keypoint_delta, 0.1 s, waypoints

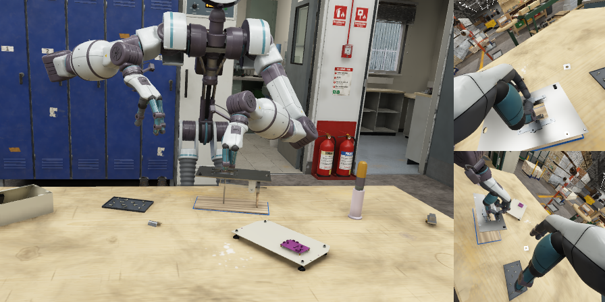R -246 258 1342, 0 100 0, 66 0 -75, 119, tips 21 -14 152, 30 130 154, 6 130 154. L 18 397 1324, -13 99 0, -4 -1 100, 3, tips 25 -40 134, 27 -71 136, 9 -56 79. Base. Camera 532, 2 24 97, 100 -6 0

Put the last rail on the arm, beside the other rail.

R501500501499501497500498498t500500500i500500500m500500500 L500506495498500502499500511t501492497i501506497m500500501 B501500500
